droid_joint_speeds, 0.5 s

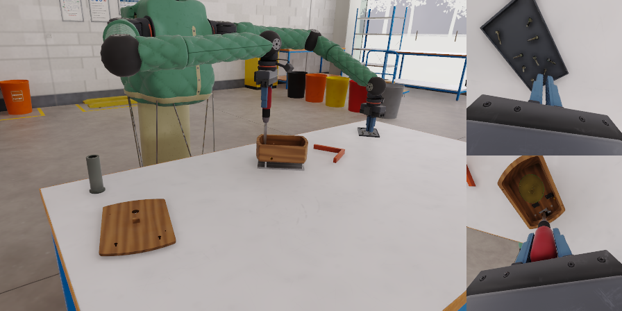R joints 85 22 -86 113 -94 93 -122, 621 91 231, 0 0 -100, 55 -84 0, 35. L joints 84 84 -107 92 88 -67 -84, 626 753 33, 0 0 -100, 100 -4 0, 8. Torso joints 670. Camera 1578 -705 477, -78 53 -34, 56 83 1

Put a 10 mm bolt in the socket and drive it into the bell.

[-0.03, 0.00, -0.02, -0.01, -0.03, -0.02, 0.00, 0.99, -0.05, -0.02, -0.01, -0.03, 0.00, 0.06, 0.00, 0.92, 0.000]
